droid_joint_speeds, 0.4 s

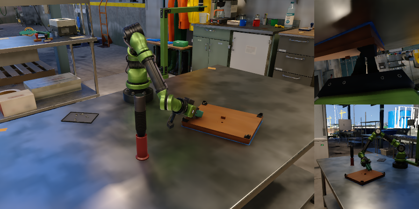R joints 38 52 24 99 20 76 -160, 410 41 44, -2 87 -50, -100 -2 0, 11. Camera 1079 -730 534, -71 57 -40, 63 78 -2

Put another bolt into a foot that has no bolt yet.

[0.00, 0.00, 0.00, 0.00, 0.00, 0.00, 0.00, 1.00]
